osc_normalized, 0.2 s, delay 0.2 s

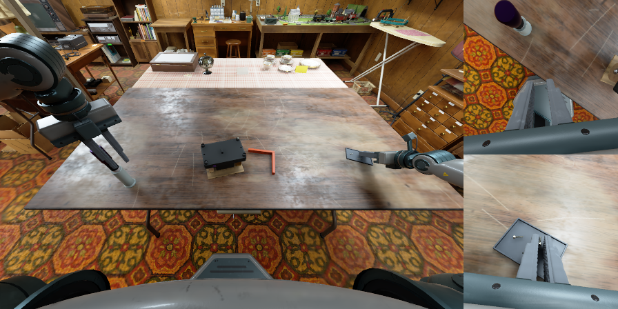R 622 -654 783, 73 3 -69, 3 -100 0, 10. L 407 330 1009, 0 1 -100, 70 -71 0, 22. Base. Head 0 50. Camera 131 -1 1366, 64 0 -77, 0 -100 0

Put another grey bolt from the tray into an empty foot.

[0.004, 0.002, -0.017, 0.000, 0.000, 0.000, 0.85, 0.000, 0.000, 0.000, 0.000, 0.000, 0.000, 0.65, 0.000, 0.000, 0.000, 0.000, 0.000]
